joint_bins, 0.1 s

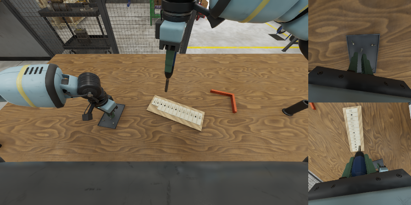R joints 135 19 -82 91 106 -103 2, 487 -50 1063, 0 0 -100, -96 29 0, 28. L joints 124 48 -114 116 -96 70 -138, 449 221 797, 0 -1 -100, 44 90 -1, 12. Torso joints 372. Base. Head 0 55. Camera 199 0 1263, 57 0 -82, 0 -100 0

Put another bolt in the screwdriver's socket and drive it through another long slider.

126 128 127 128 127 129 128 0 124 127 126 125 125 125 127 25 130 128 128 128 128 128
